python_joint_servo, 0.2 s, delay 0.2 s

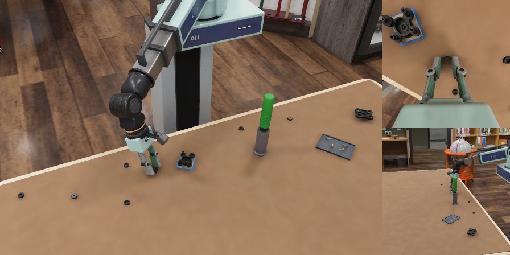R joints 47 72 58 68 20 -71 -92, 487 -363 20, 25 20 -95, 62 -78 0, 25. Torso joints 685. Base. Camera 1267 -573 879, -69 30 -66, 40 92 0
arm.servo_j([0.823, 1.259, 0.058, 0.068, 0.349, -1.247, -1.602])
arm.gripper.move(0.025)
torso.move(0.685)
base.move(0.000, 0.000, 0.000)

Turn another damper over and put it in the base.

arm.servo_j([0.696, 1.289, 0.060, 0.070, 0.026, -1.282, -1.372])
